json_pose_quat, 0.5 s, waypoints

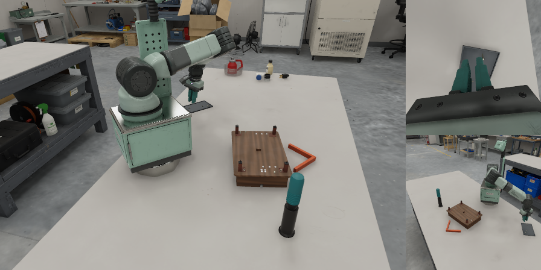R -356 341 70, -13 -11 -99, -88 -45 16, 14. Camera 920 -245 697, -76 39 -52, 46 89 -2
{"arm": {"position": [-0.356, 0.341, 0.070], "rotation": [0.080, 0.852, -0.517, -0.027], "gripper": 0.014}}

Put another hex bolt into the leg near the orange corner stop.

{"arm": {"position": [-0.395, 0.351, 0.047], "rotation": [0.002, 0.854, -0.520, -0.006]}}
